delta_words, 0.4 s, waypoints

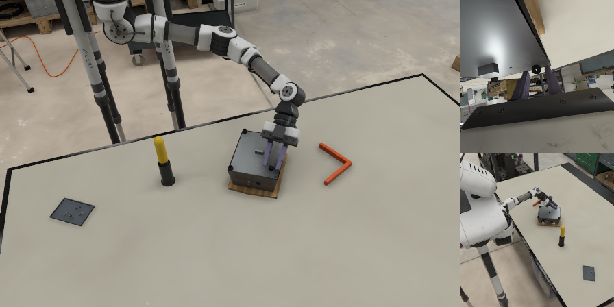R 96 843 771, -31 60 -73, 92 0 -39, 31. Base. Camera 954, -3 72 70, 100 4 0

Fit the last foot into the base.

R left 3 up 2 near 7 tipaway 26 tipright 11 B500500500
